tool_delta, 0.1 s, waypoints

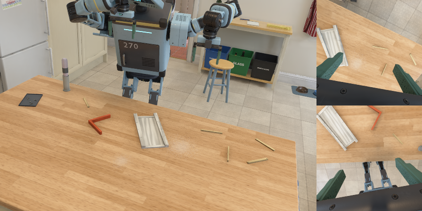R -151 444 1521, 0 100 0, -98 0 18, 110. L 285 521 1449, 0 100 0, 98 0 -18, 110. Base. Camera 1665, 4 48 87, 100 -8 0

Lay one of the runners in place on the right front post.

R500499500500500500500 L500500501500500500500 B550581508
